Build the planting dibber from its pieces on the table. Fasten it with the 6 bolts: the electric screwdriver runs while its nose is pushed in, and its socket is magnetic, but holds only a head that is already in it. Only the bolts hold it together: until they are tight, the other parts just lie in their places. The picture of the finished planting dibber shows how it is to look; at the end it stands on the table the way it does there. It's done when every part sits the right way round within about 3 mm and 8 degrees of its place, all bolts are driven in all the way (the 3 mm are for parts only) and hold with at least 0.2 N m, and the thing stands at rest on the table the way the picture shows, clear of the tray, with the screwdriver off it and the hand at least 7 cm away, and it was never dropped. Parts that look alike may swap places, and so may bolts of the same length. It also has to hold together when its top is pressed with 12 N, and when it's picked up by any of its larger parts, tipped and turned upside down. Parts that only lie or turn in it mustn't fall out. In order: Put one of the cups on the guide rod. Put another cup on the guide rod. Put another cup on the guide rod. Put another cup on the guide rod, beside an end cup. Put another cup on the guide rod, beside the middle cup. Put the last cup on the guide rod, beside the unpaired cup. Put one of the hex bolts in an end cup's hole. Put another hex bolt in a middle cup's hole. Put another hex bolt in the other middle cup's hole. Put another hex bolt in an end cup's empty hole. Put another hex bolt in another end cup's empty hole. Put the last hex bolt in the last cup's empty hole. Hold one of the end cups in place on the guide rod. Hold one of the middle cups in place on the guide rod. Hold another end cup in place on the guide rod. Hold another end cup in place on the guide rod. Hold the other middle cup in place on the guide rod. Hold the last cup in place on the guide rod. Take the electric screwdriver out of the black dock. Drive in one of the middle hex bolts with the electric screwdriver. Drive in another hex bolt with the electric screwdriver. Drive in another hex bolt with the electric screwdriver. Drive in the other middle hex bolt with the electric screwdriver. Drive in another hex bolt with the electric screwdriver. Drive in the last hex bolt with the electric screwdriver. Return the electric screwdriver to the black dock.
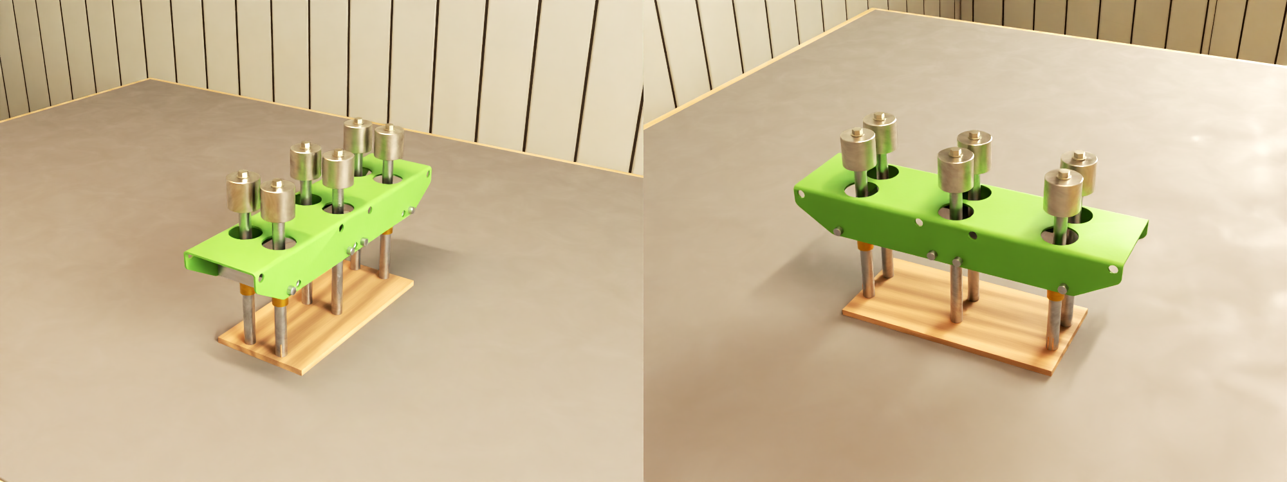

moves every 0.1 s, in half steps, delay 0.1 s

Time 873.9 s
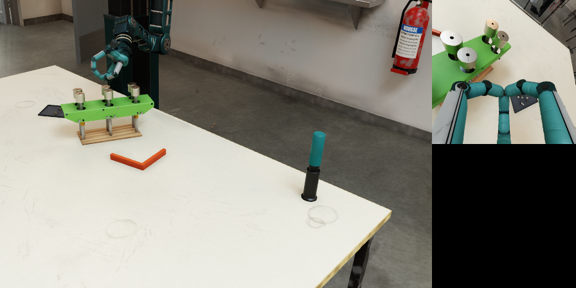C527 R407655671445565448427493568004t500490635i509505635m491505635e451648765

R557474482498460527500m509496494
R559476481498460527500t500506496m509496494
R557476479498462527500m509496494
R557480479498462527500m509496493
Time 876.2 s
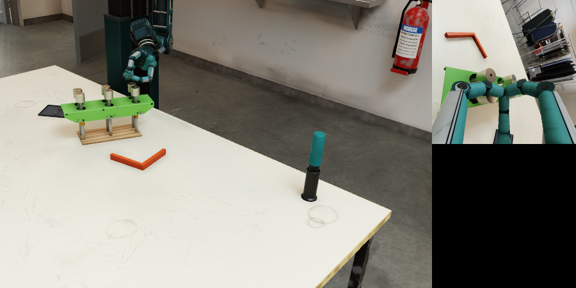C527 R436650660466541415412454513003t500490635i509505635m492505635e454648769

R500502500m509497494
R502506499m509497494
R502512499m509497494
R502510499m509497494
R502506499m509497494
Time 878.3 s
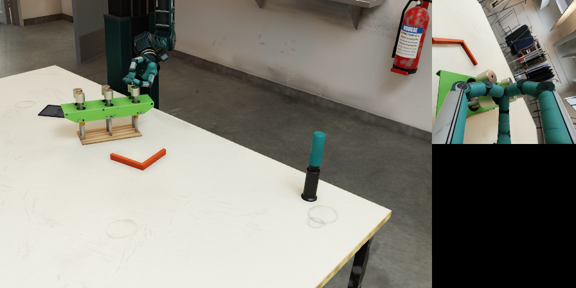C527 R436652660464518408416451523003t500490634i509505635m492505635e456649779

Rm509498494
Ri489493491m509498494
Rm509498494
Rm509498494
Rm509498494
Rm509498494
Rm509498494
Rm509498494
Rm509498494
Rm509498494
Rt500505497i490494492m509499494
Rt500503498i493496494m506500496
Rt500501499i494497496m504501498
Rt501500500i496497497m503502499
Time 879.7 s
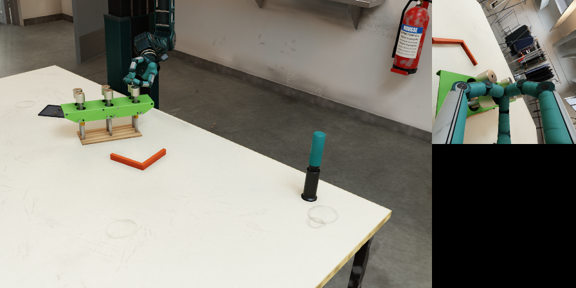C527 R436652660464518408416451523004t500490634i509505635m491505635e456648779

Rm502502499
Ri497498498m502501500
Rt501500500m501501500
Ri498498498m501501500
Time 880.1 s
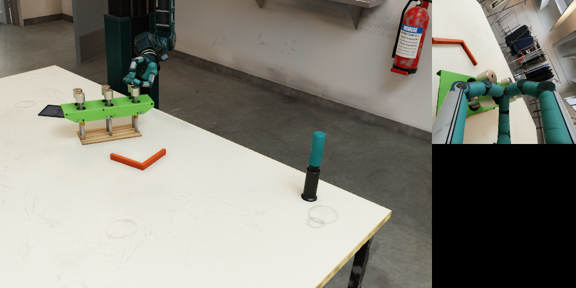C527 R436652660464518408416451523005t500489635i510506635m491505635e456648779

Ri498499499m501501500
Ri499499500
Ri500500499
Rt500499500i501500500m499501500
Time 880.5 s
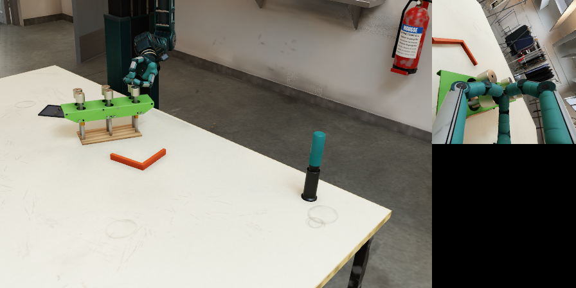C527 R436652660464518408416451523006t500489635i510506636m491505636e456648780

Rt500498500i501501499m498501500
hold
Rt500498500m498501500
hold
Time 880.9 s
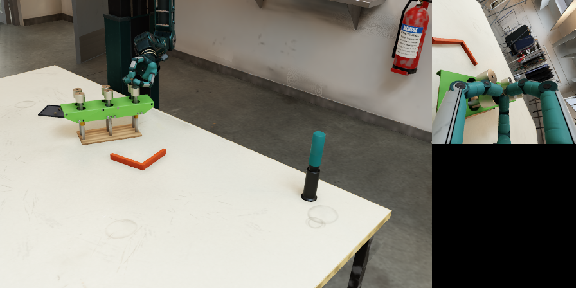C527 R436652660464518408416451523008t500488635i512507635m490506635e456648780

Rt500497500i502501500m497502500
Rt500496500m496502501
Rt500496501m495503502
R500500500t500495501i502501500m494504502
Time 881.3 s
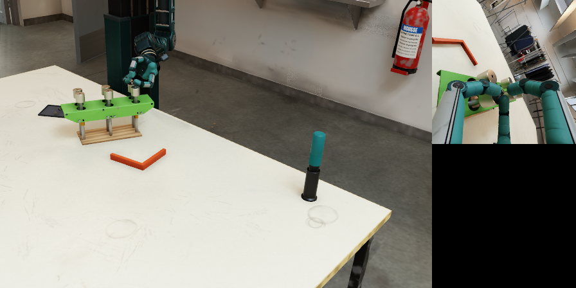C527 R436652660464518408416451523013t500485634i513508635m488507634e456648780

R500498500t500494502i503502501m493504502
R502496499t500494502m493504502
R501494497t500496502m495503502
R500490500t500500501m497502502
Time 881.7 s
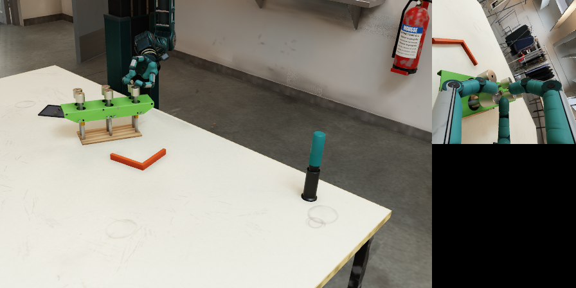C527 R436652660464518408416451523024t500478636i516509636m481511636e456648780

R499490503t500502500m500500501
R499494503t500503499m503498499
hold
Rt500501500
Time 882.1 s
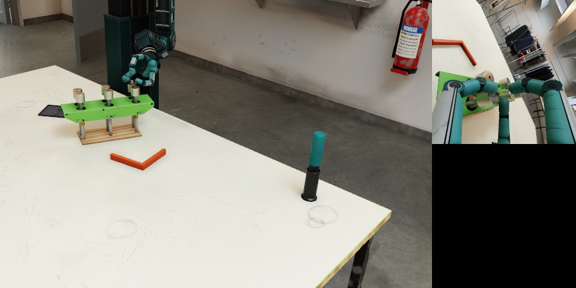C527 R436650660464518408416451523023t500480637i516509636m481511637e456649779

hold
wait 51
R500488504499502498500t500501499i498499499m502499499
R499470510500504496500t500502499m503498499
R487466517500512488500i498499499
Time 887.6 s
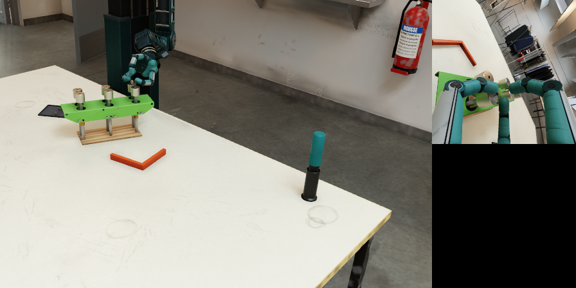C527 R436650660464518409416451524021t500481636i516509636m483510636e456648780

R471474525500526477500t500500501i501501501m500500501
R457490529501538467500t500499501
R449502528500542462500
R444512527502542461500
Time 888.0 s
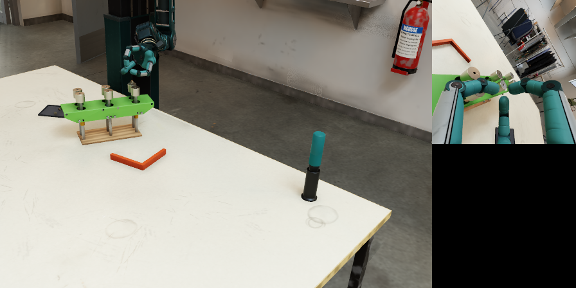C527 R430645665452525416415465538019t500482636i515509636m485509636e456648781

R443518525502544461500
R442522524502544461500
R445524524500544462500
R443526525502544461500
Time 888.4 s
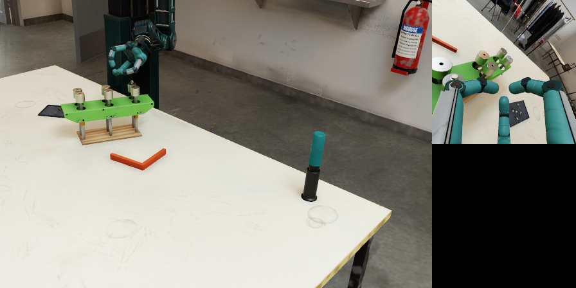C527 R418648672438542434424487564020t500481637i516509637m484509637e456649779

R444530523502544461500
R443532521500544462500
R443532521501544460500
R443532521501542460500
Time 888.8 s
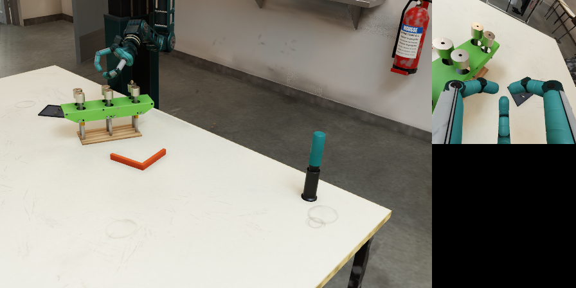C527 R405655677435561455447506585020t500481637i516509637m484509637e455649774

R442534524502544461500
R442534524502544461500
R441536522500542462500
R440538520500542462500
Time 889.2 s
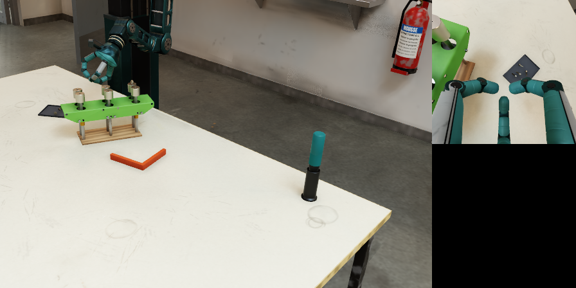C527 R393663683445580476480516597020t500481637i516509637m484509637e450648766

R441540519502544461500
R441544522502544461500
R439548523503542463500
R439552523503542463500
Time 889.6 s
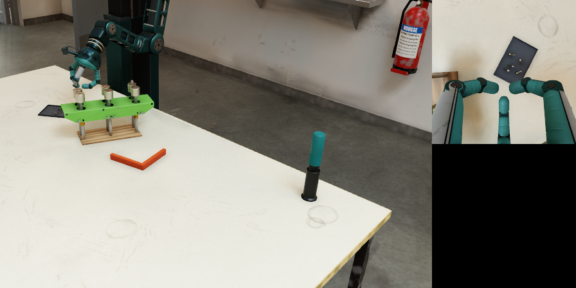C527 R381673688465593491517515597020t500481637i516509637m484509637e442646758

R441554522500542462500
R447558521501538467500
R455558518501532474500
R468550513500522481500
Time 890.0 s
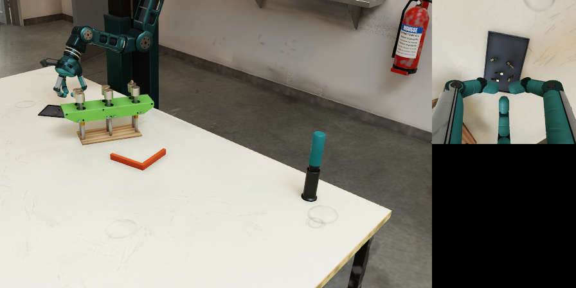C527 R369685692491600499548505588020t500481637i516509637m484509637e430642752

R484538508499512491500
R493522504501504497500
R499510503
hold
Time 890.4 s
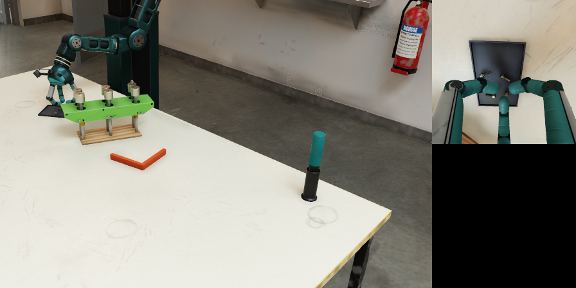C527 R365693695501600500558499582020t500481637i516509637m484509637e426640750

hold
hold
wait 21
R497500499
R490502499498502501500
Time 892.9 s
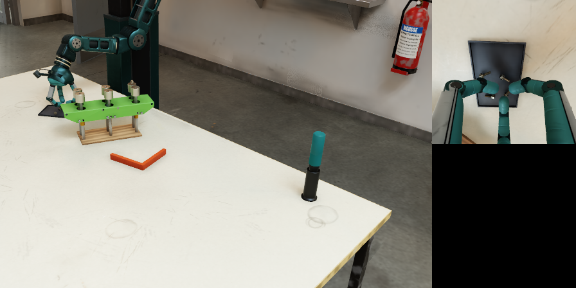C527 R365694695501600500557499582020t500481637i516509637m484509637e426640750

R484504500
R484508500500504500500
R484510500501506502500
R491514501499506503500
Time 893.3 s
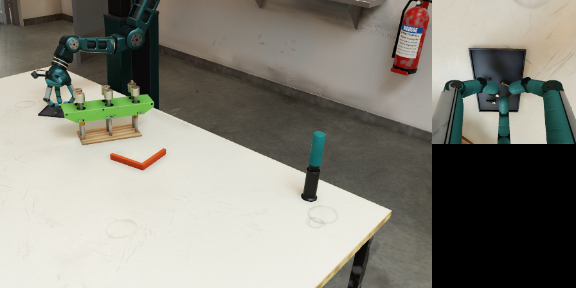C527 R362695694500600500559500581020t500481637i516509637m484509637e424639750

R497518502
R501520502500502500500
R500516500
hold
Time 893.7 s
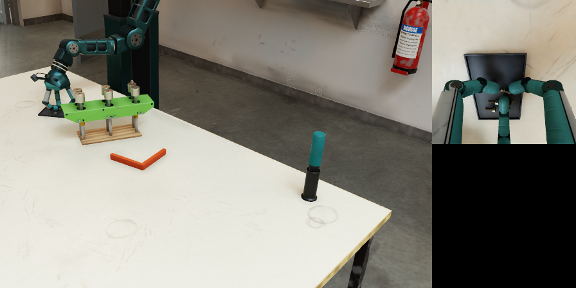C527 R361698695499600500561500579020t500481637i516509637m484509637e424639750

R500502500
Rt500501500i499500500m501500500
Rt500506500i496497500m504497500
hold
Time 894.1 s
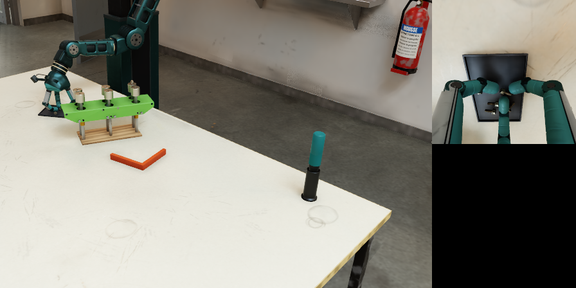C527 R361699695499600500561500579020t500482637i516509637m484509637e424639749

Rt500505500i496497500m505497500
Rt500505500i495497500m505497500
Rt500504500m505497500
Rt500505500i495497500m505497500
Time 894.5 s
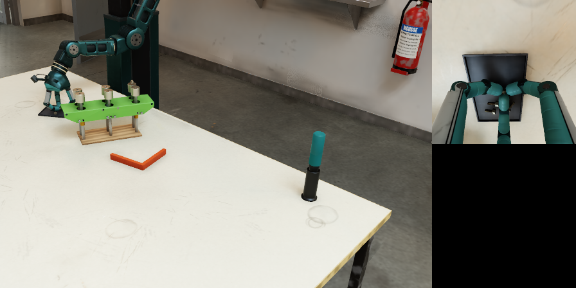C527 R361699695499600500561500579007t500489637i511506637m490506637e424639749

R500500500t500501498i498499498m502499498
R497500499t500502497i496497496m504498496
R496502500t500504495i493496493m507496493
R496500500
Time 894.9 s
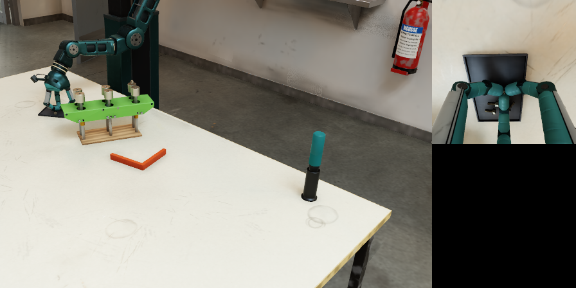C527 R360699695499600500561500579005t500489636i510506637m490506637e424639749

R496498500t500502499i497498498m504498498
R498498501t500499501i500500501m500500501
Rt500498501i501501501m499501501
Rt500498500i502501500m498501500
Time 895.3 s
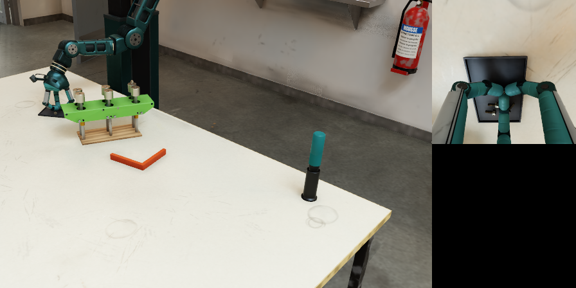C527 R360699695499600500561501579005t500489636i510506637m490506637e423639749

Rt500497500i503502500m497502500
Rt500496500i504502500m496502500
Rt500495500i505503500m495503499
Rt500496500i503502500
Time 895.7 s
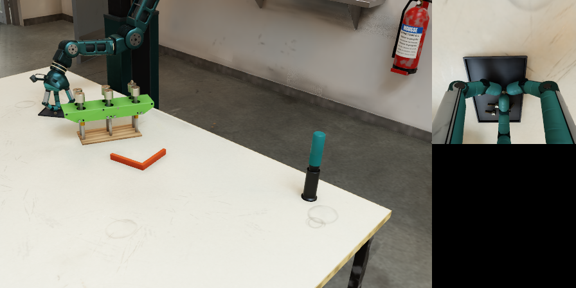C527 R360699695499600500561500579013t500485637i513508637m487507637e423639749

hold
hold
R500502500
R500506500
R500508500
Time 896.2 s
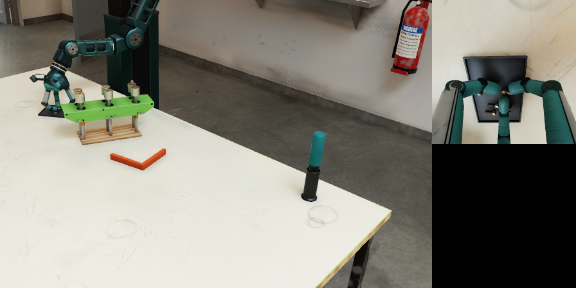C527 R360699695499600500561500579019t500482636i515509637m484509636e423639749

R499508498
hold
Ri501500500
hold
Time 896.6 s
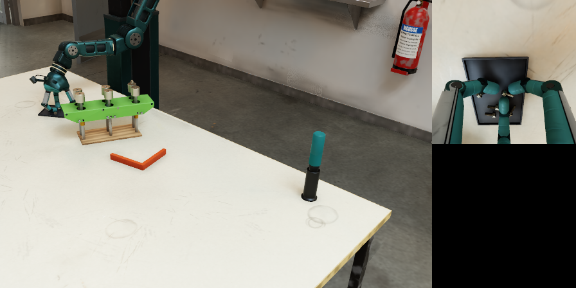C527 R360700695499600500561501579019t500482636i515509636m484509636e423638749

hold
R503504501m500500501
Rt500499501
hold
Rt500501501i499500501m501499501
Rt500505501i496498501m504498501
Rt500505500
Rt500505500i496497500m504498500
Rt500504500i496497500m504497500
